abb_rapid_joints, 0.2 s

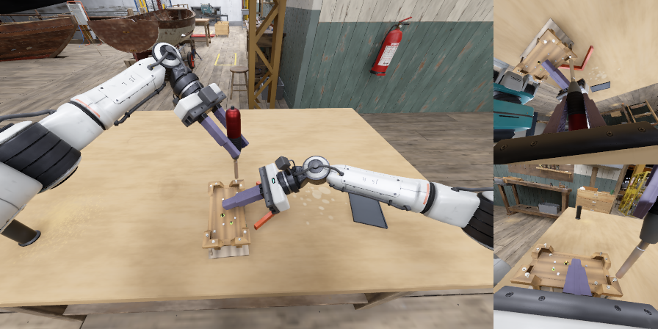R joints 64 39 -84 95 -53 39 -70, 446 42 847, -5 89 -46, 100 5 0, 0. L joints 86 15 -67 48 -61 98 100, 523 5 992, -36 -63 -69, 87 -50 0, 36. Torso joints 302. Base. Camera 152 -3 1276, 73 -2 -68, -3 -100 0
T_ROB_R: MoveAbsJ [64.4,39.4,-84.5,94.9,-53.1,39.0,-69.6], vmax, fine, tool0;
T_ROB_R: g_MoveTo 0.0;
T_ROB_L: MoveAbsJ [85.5,14.5,-67.4,48.1,-60.8,98.2,99.8], vmax, fine, tool0;
T_ROB_L: g_MoveTo 36.0;
Set_torso [301.8];
Set_base [0.0,0.0,0.0];

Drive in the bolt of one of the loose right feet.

T_ROB_R: MoveAbsJ [64.5,39.2,-85.1,94.7,-53.7,39.0,-69.2], vmax, fine, tool0;
T_ROB_L: MoveAbsJ [85.4,14.5,-67.5,48.0,-60.8,98.2,99.7], vmax, fine, tool0;
T_ROB_L: g_MoveTo 0.0;
